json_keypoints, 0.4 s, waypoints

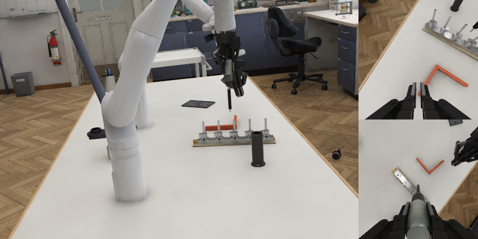R 433 23 297, 2 17 -98, 78 62 13, 32. L 507 250 139, 18 -40 -90, -91 -41 0, 8. Camera 217 -1520 623, 1 95 -31, 99 -4 -10
{"right": {"points": [430.0, 1.5, 414.8, 412.6, 6.5, 293.3, 452.8, 38.5, 299.9]}, "left": {"points": [486.2, 298.4, 246.5, 494.7, 244.5, 138.8, 520.2, 256.0, 138.7]}}

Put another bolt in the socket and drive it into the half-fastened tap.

{"right": {"points": [396.4, 3.7, 389.9, 380.4, -8.4, 269.7, 412.7, 18.6, 270.0]}, "left": {"points": [451.8, 324.7, 241.9, 475.9, 286.4, 129.8, 494.1, 309.0, 129.8]}}
